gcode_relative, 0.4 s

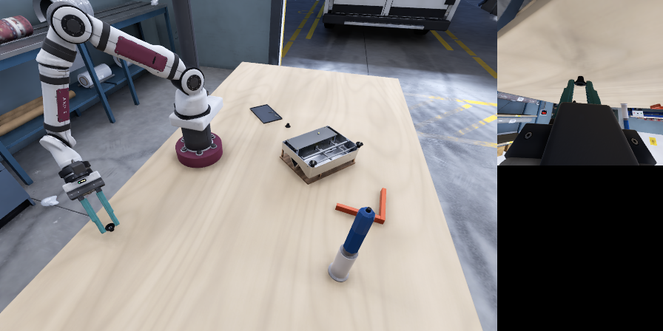R -63 -396 49, 60 -35 -72, 50 87 0, 22. Camera 400 -648 591, -23 71 -66, 95 30 0

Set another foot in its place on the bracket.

G91 G1 X57.1 Y0.2 Z28.1 A0.1 B-0.1 C7.6 S16.7
